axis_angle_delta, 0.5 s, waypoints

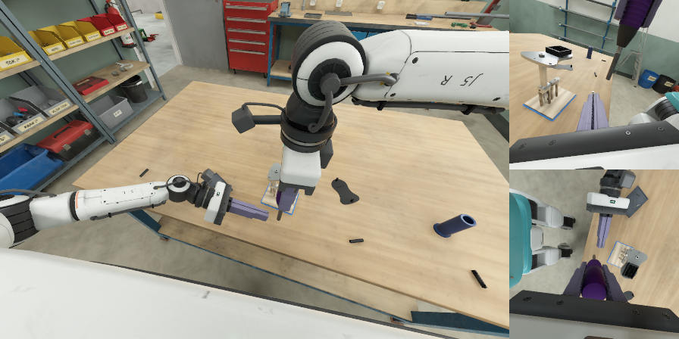R 340 -21 256, 0 0 -100, 100 0 0, 37. L 360 23 89, 1 -94 -35, -91 -15 38, 2. Base. Head 10 51. Camera 145 13 582, 61 11 -78, 17 -98 0

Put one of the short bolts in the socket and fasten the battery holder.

right position: 0.0 0.0 0.1; gripper: 0.0
left position: -1.9 -3.1 0.9; rotation: -0.46 -0.86 -0.23 26.2; gripper: 0.0
base: 0.0 0.0 0.0
head: -0.1 0.0
